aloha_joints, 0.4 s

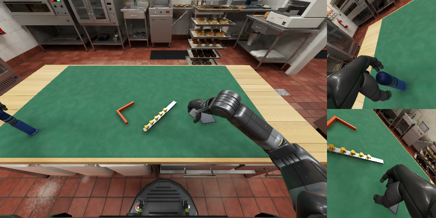R joints 45 42 -41 126 42 -88 37, 439 -148 135, 0 0 -100, 94 34 0, 23, tips 15 20 125, 15 74 126, 6 43 74, -10 41 66, -21 39 59. L joints 42 72 -5 46 63 -67 -12, 419 781 176, 1 -1 -100, -87 -50 0, 65, tips 15 -7 125, 24 -87 125, 6 -87 125, -10 -40 66, -21 -39 59. Torso joints 262. Base. Head 0 46. Camera 105 2 587, 65 0 -76, 0 -100 0
[0.728, 1.265, -0.082, 0.810, 1.106, -1.173, -0.204, 0.68, 0.015, -0.007, 0.125, 0.024, -0.087, 0.125, 0.006, -0.087, 0.125, -0.010, -0.040, 0.066, -0.021, -0.039, 0.059, 0.780, 0.741, -0.722, 2.205, 0.732, -1.538, 0.654, 0.24, 0.015, 0.020, 0.125, 0.015, 0.074, 0.126, 0.006, 0.043, 0.074, -0.010, 0.041, 0.066, -0.021, 0.039, 0.059, 0.262, 0.000, 0.000, 0.000, 0.000, 0.797]

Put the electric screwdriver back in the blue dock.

[0.874, 1.318, -0.111, 0.851, 1.069, -1.316, -0.191, 0.68, 0.015, -0.007, 0.124, 0.024, -0.087, 0.125, 0.006, -0.087, 0.125, -0.010, -0.040, 0.066, -0.021, -0.039, 0.058, 0.780, 0.740, -0.722, 2.205, 0.732, -1.539, 0.654, 0.24, 0.016, 0.020, 0.124, 0.015, 0.073, 0.125, 0.006, 0.043, 0.075, -0.010, 0.041, 0.066, -0.021, 0.039, 0.059, 0.262, 0.000, 0.000, 0.000, 0.000, 0.797]
